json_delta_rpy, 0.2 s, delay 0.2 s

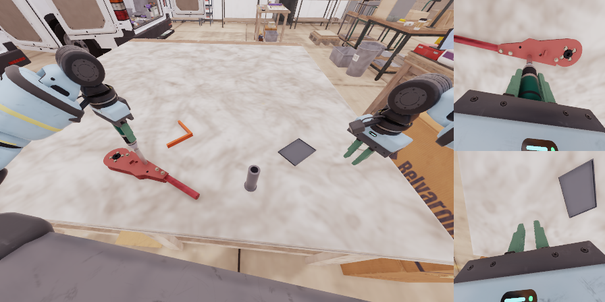R 553 -319 152, 0 1 -100, 85 53 0, 19. L 498 391 180, -1 0 -100, 36 93 0, 30. Base. Head 10 49. Camera 201 14 517, 64 11 -76, 17 -98 0

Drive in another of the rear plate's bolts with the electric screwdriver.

{"left": {"position": {"x": -8.2, "y": -23.6, "z": 3.7}, "grip": 0.00}}
